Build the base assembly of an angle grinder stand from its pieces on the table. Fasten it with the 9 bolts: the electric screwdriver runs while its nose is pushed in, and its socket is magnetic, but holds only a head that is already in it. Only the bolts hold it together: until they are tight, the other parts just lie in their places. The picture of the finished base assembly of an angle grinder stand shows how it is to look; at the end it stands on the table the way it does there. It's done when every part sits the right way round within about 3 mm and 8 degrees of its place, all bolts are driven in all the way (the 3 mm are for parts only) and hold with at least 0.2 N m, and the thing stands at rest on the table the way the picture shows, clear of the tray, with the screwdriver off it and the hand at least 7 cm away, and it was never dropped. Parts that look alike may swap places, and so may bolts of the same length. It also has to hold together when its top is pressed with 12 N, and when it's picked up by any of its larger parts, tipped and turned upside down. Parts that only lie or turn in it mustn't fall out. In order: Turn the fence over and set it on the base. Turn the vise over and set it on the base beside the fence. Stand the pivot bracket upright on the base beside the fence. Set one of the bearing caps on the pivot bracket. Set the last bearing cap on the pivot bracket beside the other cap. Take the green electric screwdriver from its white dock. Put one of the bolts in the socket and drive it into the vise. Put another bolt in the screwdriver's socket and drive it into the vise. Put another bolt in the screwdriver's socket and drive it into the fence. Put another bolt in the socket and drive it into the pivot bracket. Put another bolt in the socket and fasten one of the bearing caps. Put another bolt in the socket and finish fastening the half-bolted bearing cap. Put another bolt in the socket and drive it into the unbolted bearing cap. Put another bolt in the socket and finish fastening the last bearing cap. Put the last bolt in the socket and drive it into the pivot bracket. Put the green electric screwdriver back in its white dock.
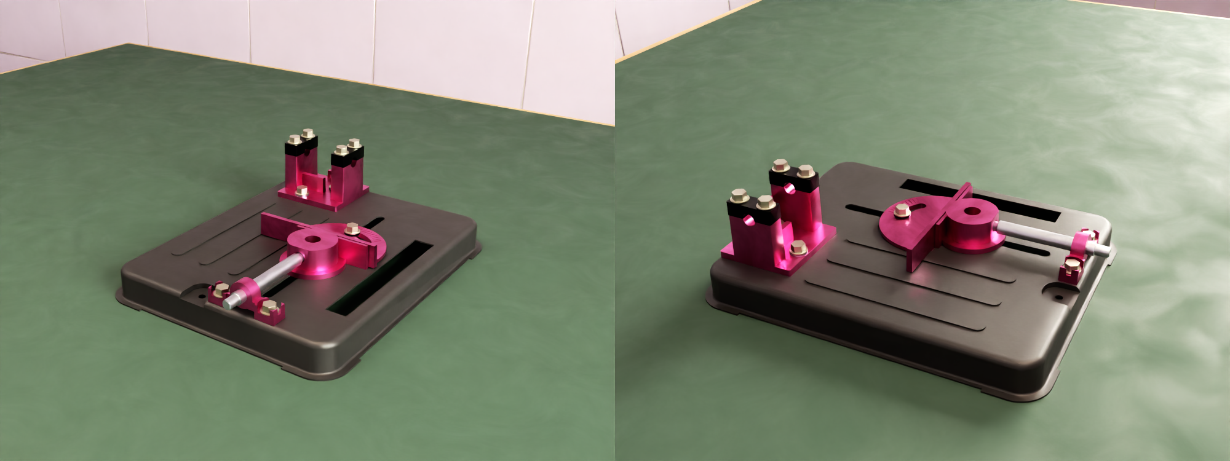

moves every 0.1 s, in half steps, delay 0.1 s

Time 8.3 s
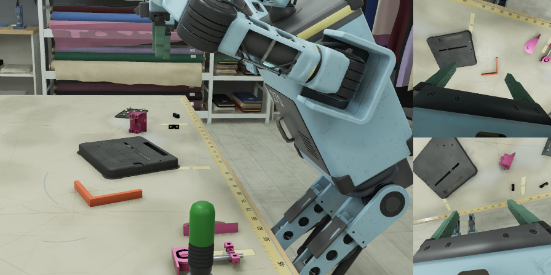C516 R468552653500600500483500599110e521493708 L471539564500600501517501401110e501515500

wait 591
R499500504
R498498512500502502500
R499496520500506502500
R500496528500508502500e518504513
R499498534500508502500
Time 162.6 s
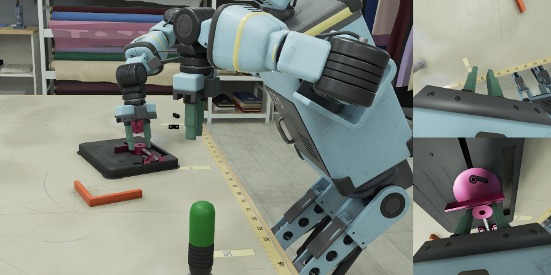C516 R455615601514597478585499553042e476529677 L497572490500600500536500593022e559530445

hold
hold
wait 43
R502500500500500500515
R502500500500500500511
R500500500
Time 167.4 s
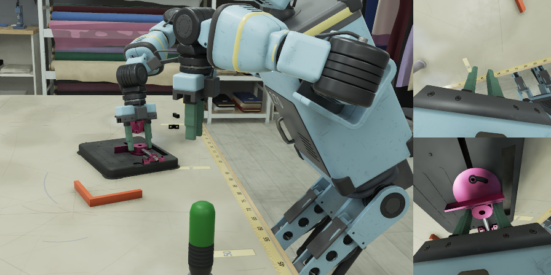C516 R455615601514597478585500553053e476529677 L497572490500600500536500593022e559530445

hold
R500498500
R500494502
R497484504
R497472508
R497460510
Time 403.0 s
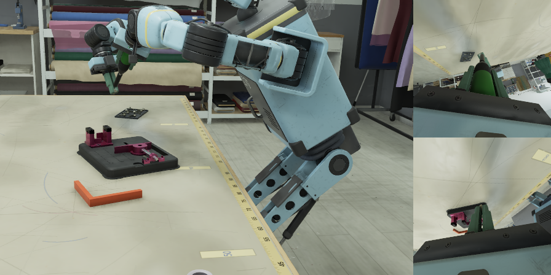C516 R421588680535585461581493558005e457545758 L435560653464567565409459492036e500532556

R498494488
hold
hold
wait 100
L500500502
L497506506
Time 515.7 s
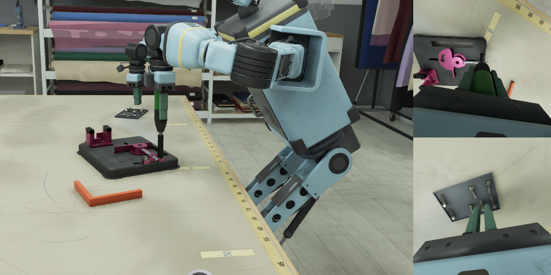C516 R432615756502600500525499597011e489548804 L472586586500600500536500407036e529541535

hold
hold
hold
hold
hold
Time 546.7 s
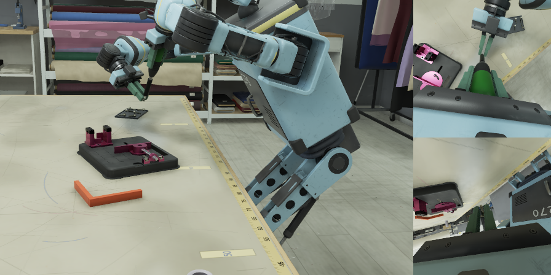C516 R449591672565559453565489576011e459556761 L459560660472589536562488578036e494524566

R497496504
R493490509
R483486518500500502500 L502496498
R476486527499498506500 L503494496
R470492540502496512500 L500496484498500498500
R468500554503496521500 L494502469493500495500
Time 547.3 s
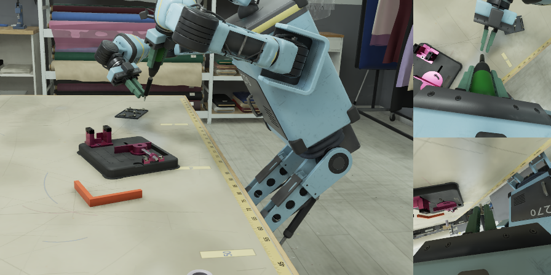C516 R446589676565560453564490576011e459554762 L459560659472589536562488578036e494523566

R468510566504494529500e512476540 L487510448487500490500
R467522574507490535500 L482516431482500485500
R464530580509490538500 L477518418480500485500
R466532582509490538500 L475518409476500484500
R468530582511488538500 L473520405476498482500
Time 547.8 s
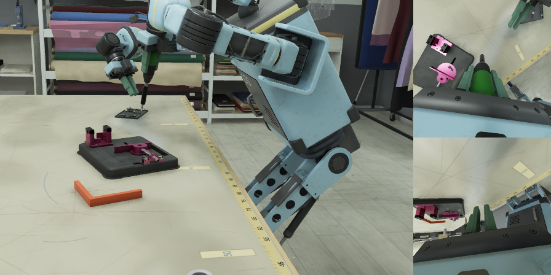C516 R436594696546580461559505581011e464549776 L454564641483596522561493579036e498525561

R468530582513486536500 L471520405476500482500
R466530582513486536500e526488544 L474524411478500485500e507500493
R464530584513486536500 L480526426482500487500
R464528584515486535500 L485528447485500490500
R464526584515484535500 L489528466491500495500
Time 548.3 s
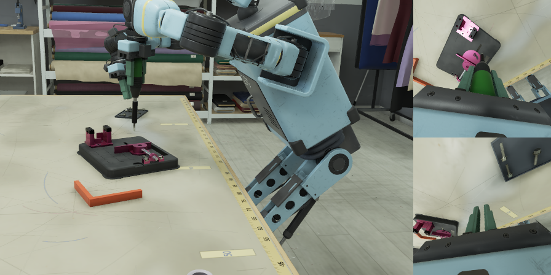C516 R427602717522594474546514588011e470548786 L448570620497600504560499580036e499526559

R467530576516486531500 L494528483494500497500
R473532563512488526500e525498526 L499518496
R479536546511492520500 L500510502
R486538526506496513500
R494536513503498505500
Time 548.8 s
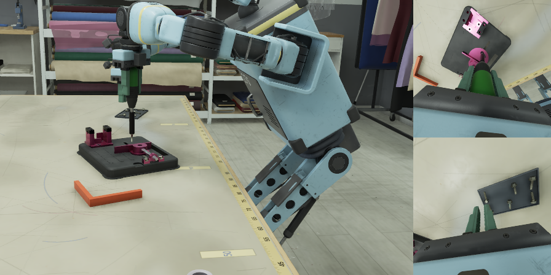C516 R419610735498599487532513594011e477548793 L447576615500600499560501580036e499528559

R497522504502498502500
R500512498
R500506498
hold
hold
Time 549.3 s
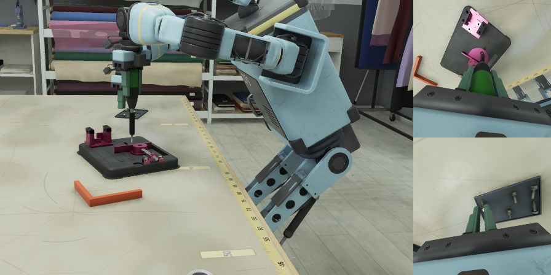C516 R418616737496599489530512595011e477550794 L447577616500600499560501580036e499528559

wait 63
L500500500
L498506500
L498510498
L498510500
L500506500
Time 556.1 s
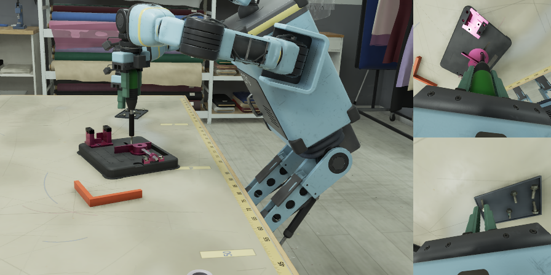C516 R418616737496599489530512595011e477550794 L446578615500600499560501580036e499529559

L500502500
L500500498
L500500498
hold
L502500500
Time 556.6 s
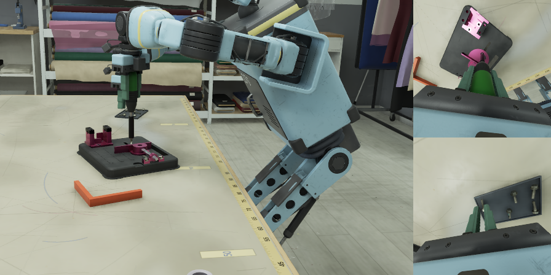C516 R418616737496599489530512595011e477550794 L446579615500600499560501580036e499529559

hold
L502500502
hold
L500500502
L498500502
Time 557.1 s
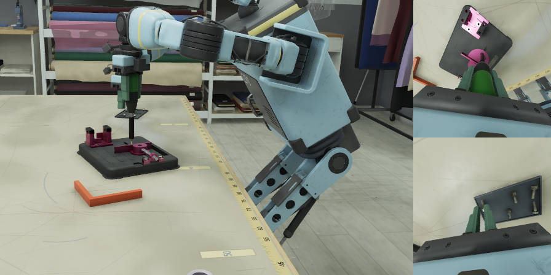C516 R418616736496599489530512595011e477550794 L446580615500600499560501580036e499530559

L498500500
L498500498
L500498498
L502500498
L502506500
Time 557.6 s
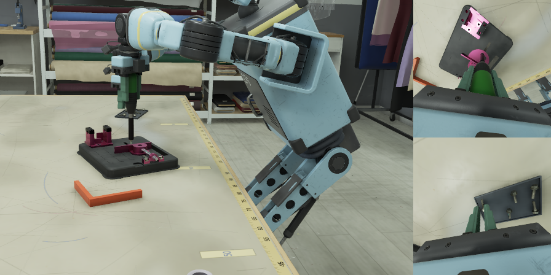C516 R418616737496599489530512595011e477550794 L446581615500600499560500580036e498530559

L502510502
L500510502
L500508500
L500508500
L502508500
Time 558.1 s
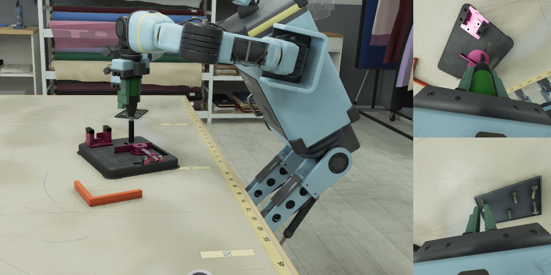C516 R418616737496599489530512595011e477550794 L446583615500600499560501580036e498531559

L500498500
hold
hold
hold
hold
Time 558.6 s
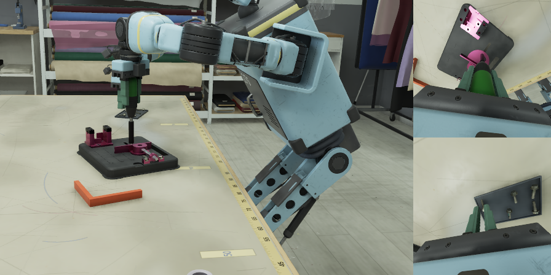C516 R418616737496599489530512595011e477550794 L446584616500600499560501580036e498532559

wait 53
L500500500
L500504500
L500510500
L500514498
L500514498
L500514498
L500514500
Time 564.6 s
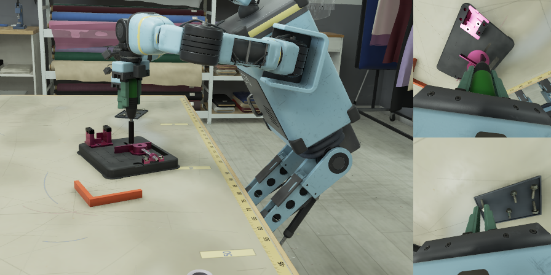C516 R418616737496599489530512595011e477550794 L446585615500600499560501580036e498532558

L500516500
hold
hold
L500516500
hold
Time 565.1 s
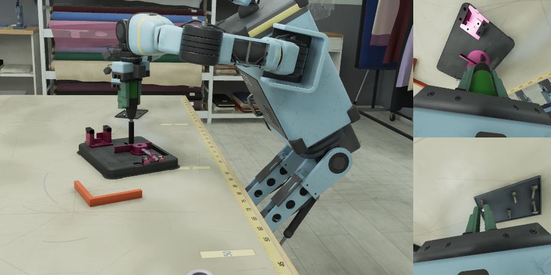C516 R418616737496599489530512595011e477550794 L446585616500600499560501580036e498532559

L500516500
hold
L500516500
hold
L500516500
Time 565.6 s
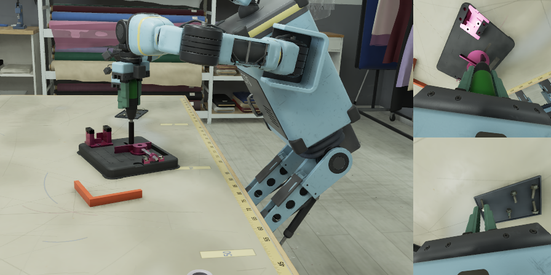C516 R418616737496599489530512595011e477550794 L446585616500600499560501580036e498532559

hold
L500516500
hold
L500518498
hold
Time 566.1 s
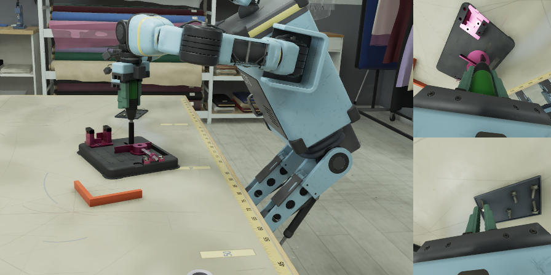C516 R418616737496599489530512595011e477550794 L446585616500600499560501580036e498533559

hold
hold
hold
hold
L498518500
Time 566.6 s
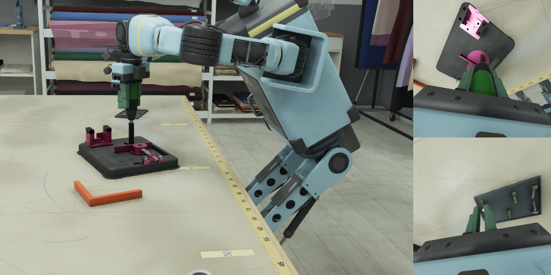C516 R418616737496599489530512595011e477550794 L446586616500600499560501580036e498533558

L500516500
hold
L500518498
hold
hold
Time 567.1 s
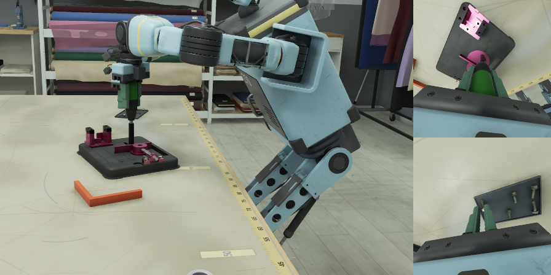C516 R418616737496599489530512595011e477550794 L446586616500600499560501580036e498533558

hold
hold
hold
L500516500
hold
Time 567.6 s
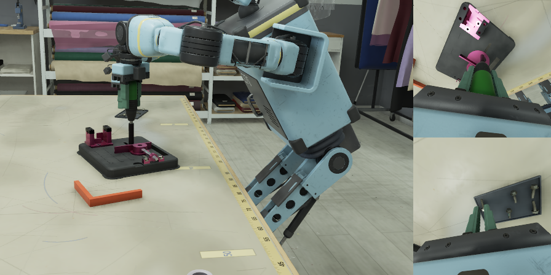C516 R418616737496599489530512595011e477550794 L446586615500600499560501580036e498533558

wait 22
R498504500 L500514500
R498510498 L500510500
R498518498 L500502500
R498522498500498500500 L500490500
R498524500 L500478500
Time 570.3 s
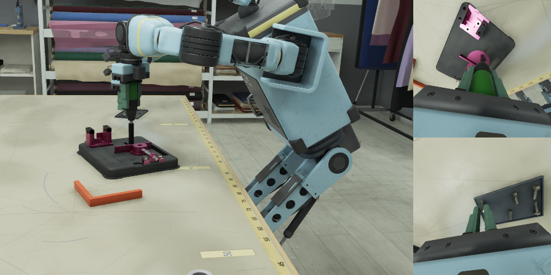C516 R418618736496599489530512595011e477551793 L446586616500600499560501580036e498533558

R500524498 L498464500
R500518498500498502500 L497448508504500503500
R500510500 L495446523507500507500
R500504500500500500503 L494452544512500512500
L494458568518500517500
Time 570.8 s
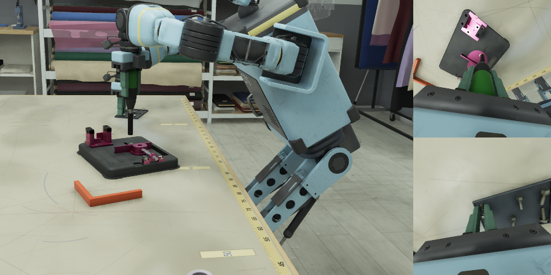C516 R418623736495599489528512595011e477553793 L445576618498600502560500580036e498529559

R500500500500500500489 L494462584523500520500e494488511
L493464594527500522500
L492464598529500524500
L492464600529500526500
L492464598529502524500
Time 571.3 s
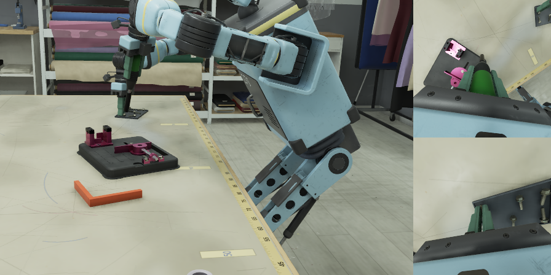C516 R417623736495599489529512595005e477553793 L443566640479595523561494579036e496527563

R500498500 L492464598529502524500
R500492498 L490466596529500524500e482500524
R501480494498504498500 L489472591527500522500
R500468484493508495500 L487482579523500520500
R504460470489514490500 L485500562516500512500
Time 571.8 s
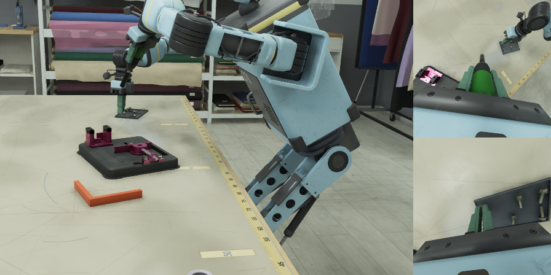C516 R417620735496599488530513595005e477551792 L440556666459579546563488577036e491527570

R503444454484520486500 L483502546509500509500
R507440438479526479500 L486508526503500505500
R506440430475530476500 L490510511
R502442428475532474500 L495506503502500500500
R502444428476532470500
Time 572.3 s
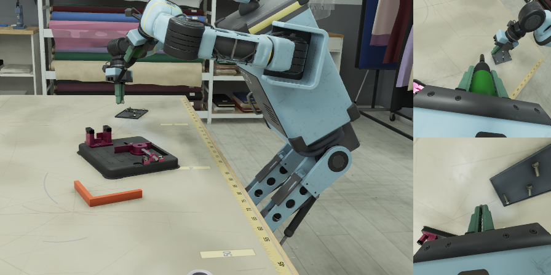C516 R419606722507596472551521583005e473549788 L437558677454573551564487576036e487531576

R505442424478532469500
R507444426480528471500
R505450434482524473500
R503460448485520476500e483494479
R499472464488514482500 Le502492498
